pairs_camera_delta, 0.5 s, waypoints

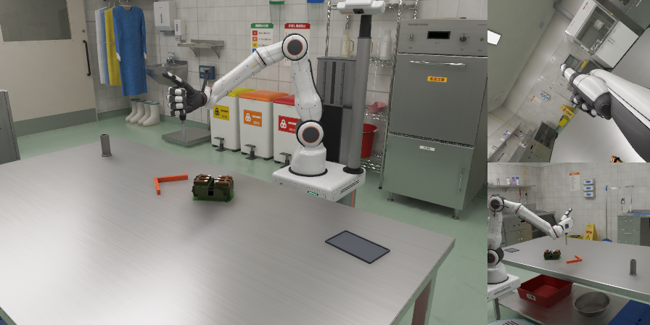R -204 -235 1459, 28 22 -93, -96 2 -29, 0, tips 94 135 113, 31 65 100, 7 65 98, -17 61 93, -41 64 91. Base. Camera 598, -1 -95 -33

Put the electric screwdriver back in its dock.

position x=-160 y=-44 z=+94 rotation rx=+0.0 ry=+19.6 rz=+6.7 grip=+1 thumb thumb_x=-2 thumb_y=+1 thumb_z=+0 index index_x=+0 index_y=+0 index_z=-3 middle middle_x=+0 middle_y=+2 middle_z=-3 ring ring_x=+0 ring_y=+1 ring_z=-3 little little_x=+0 little_y=+0 little_z=+0 | base forward=+0 left=+0 turn_left=+0.0
